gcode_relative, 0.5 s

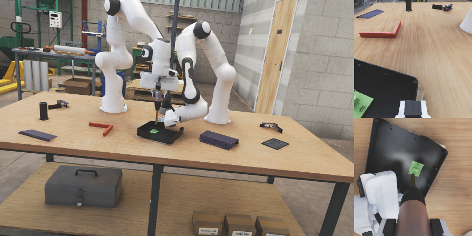R 431 -36 221, 1 0 -100, 0 -100 0, 37. L 344 -22 58, 0 -94 -34, -100 0 0, 0. Camera 1781 46 527, -95 2 -30, -1 99 10

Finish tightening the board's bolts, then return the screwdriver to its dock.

T1 G91 G1 X0.0 Y0.0 Z0.0 A0.0 B0.0 C0.0 S27.1
